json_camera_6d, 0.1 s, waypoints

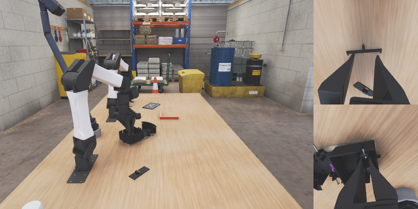R -132 136 997, 2 94 35, -69 26 -67, 12. L -256 -34 1597, 2 96 28, -96 -6 26, 40. Camera 498, -1 -96 -30
{"right": {"position": [-0.132, 0.136, 0.997], "rotation": [0.719, 0.229, -0.656, -0.695, 0.262, -0.670], "gripper": 0.012}, "left": {"position": [-0.256, -0.034, 1.597], "rotation": [-0.264, 0.272, -0.925, -0.964, -0.057, 0.259], "gripper": 0.040}}

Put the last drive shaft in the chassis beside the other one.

{"right": {"position": [-0.132, 0.137, 0.997], "rotation": [0.718, 0.230, -0.657, -0.696, 0.266, -0.667], "gripper": 0.008}, "left": {"position": [-0.256, -0.034, 1.597], "rotation": [-0.265, 0.275, -0.924, -0.964, -0.057, 0.259], "gripper": 0.040}}
